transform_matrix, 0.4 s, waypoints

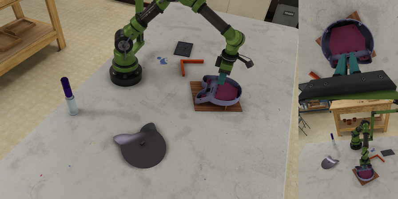R 472 64 106, -4 1 -100, 9 -100 -1, 13. Camera 542 -841 811, -31 64 -70, 90 44 1
matrix: 0.996 0.087 -0.035 0.472 0.087 -0.996 0.006 0.064 -0.035 -0.009 -0.999 0.106; gripper: 0.013

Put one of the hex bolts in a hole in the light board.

matrix: 0.846 0.533 0.002 0.378 0.533 -0.846 0.036 0.157 0.021 -0.030 -0.999 0.096
